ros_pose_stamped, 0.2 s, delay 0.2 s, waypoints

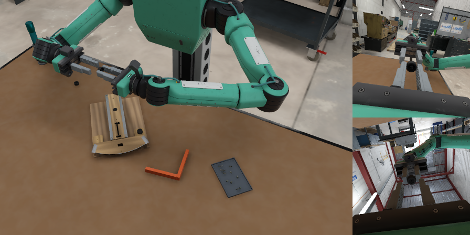R 579 -39 340, 0 100 0, -100 0 0, 32. L 579 10 341, 0 -100 0, -100 0 -1, 21. Base. Camera 1224 630 1034, -60 -33 -73, -47 88 0
right_pose: {position: {x: 0.5795, y: -0.0388, z: 0.3401}, orientation: {x: -0.500, y: 0.500, z: 0.501, w: 0.499}}
right_gripper: {position: 0.0325}
left_pose: {position: {x: 0.5790, y: 0.0098, z: 0.3412}, orientation: {x: 0.497, y: -0.502, z: 0.502, w: 0.499}}
left_gripper: {position: 0.0205}
base: {forward: 0.0000, left: 0.0000, turn_left: 0.000}

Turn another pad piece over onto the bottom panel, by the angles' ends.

right_pose: {position: {x: 0.5788, y: -0.0363, z: 0.3406}, orientation: {x: -0.500, y: 0.500, z: 0.501, w: 0.499}}
left_pose: {position: {x: 0.5789, y: 0.0097, z: 0.3413}, orientation: {x: 0.497, y: -0.502, z: 0.502, w: 0.499}}
left_gripper: {position: 0.0157}
base: {forward: 0.0000, left: -0.0003, turn_left: 0.000}
